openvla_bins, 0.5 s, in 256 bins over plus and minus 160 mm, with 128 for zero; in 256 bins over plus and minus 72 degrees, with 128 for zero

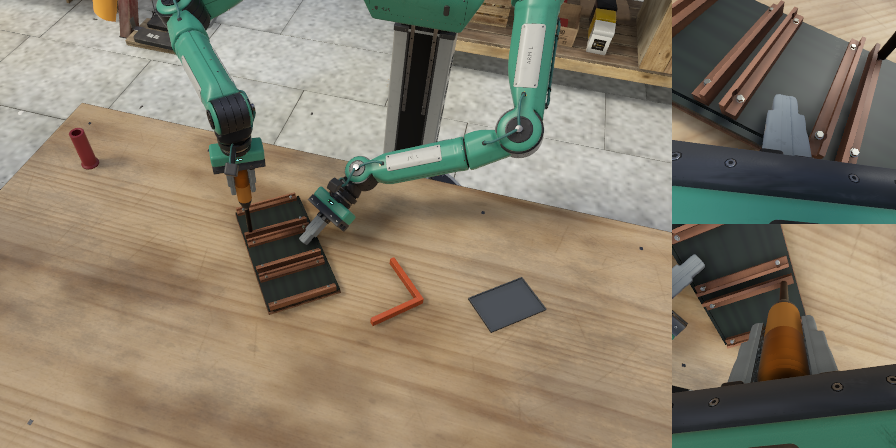R -209 -83 1281, 0 64 77, -97 17 -15, 33. L -73 35 1387, -66 75 4, -64 -59 49, 0. Base. Camera 1122, 0 -64 -77

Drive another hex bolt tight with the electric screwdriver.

127 129 128 128 128 128 53 128 128 128 128 128 128 7 128 128 128
